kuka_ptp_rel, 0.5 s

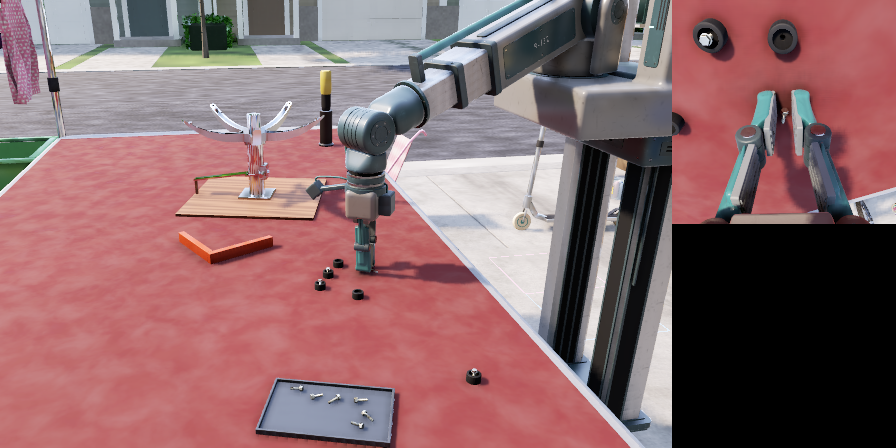R joints -26 72 61 62 1 -73 -123, 544 249 20, -1 1 -100, -52 -86 -1, 12. Torso joints 694. Base. Camera 783 1169 456, -19 -91 -36, -98 20 0

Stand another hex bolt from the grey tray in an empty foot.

PTP_REL {A1 0.13, A2 -0.47, A3 0.0, A4 0.1, A5 0.04, A6 0.59, A7 7.78}
